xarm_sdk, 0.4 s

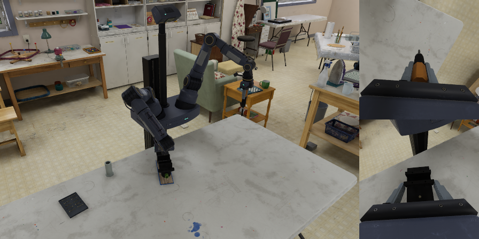R 380 -278 122, -65 31 -69, 44 90 0, 74. L 402 399 303, -1 0 -100, -25 97 0, 28. Base. Camera 1490 -985 1081, -69 52 -50, 60 80 1
right.set_servo_cartesian([380.0, -278.0, 122.2, -179.6, -46.2, 153.9])
right.set_gripper_position(569)
left.set_servo_cartesian([401.8, 399.1, 302.8, 179.7, -0.3, -165.5])
left.set_gripper_position(217)
base.move(0.0, 0.0, 0.0)

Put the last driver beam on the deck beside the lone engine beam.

right.set_servo_cartesian([379.9, -278.7, 114.8, -179.8, -46.1, 154.0])
right.set_gripper_position(467)
left.set_servo_cartesian([401.7, 399.0, 303.7, 179.7, -0.3, -165.5])
left.set_gripper_position(0)
